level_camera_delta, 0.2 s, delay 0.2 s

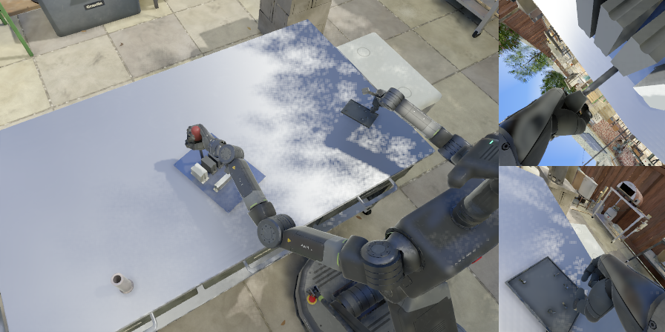R 606 1201 1009, -6 100 7, 36 -4 93, 6, tips 18 32 107, 18 62 108, 7 44 74, -10 40 66, -21 39 59. L -205 1087 729, -99 16 -1, -2 -19 -98, 0, tips 35 -63 103, 20 -36 71, 5 -35 70, -9 -30 66, -22 -29 64. Base. Camera 1244, 4 87 50, 100 -4 0

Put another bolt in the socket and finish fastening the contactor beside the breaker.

R500500500500500500499t499501500i500500500m500500500r500500500l500500500 L503501498500500501500t499497499i501493485m500490485r499488489l499488483 B500500500
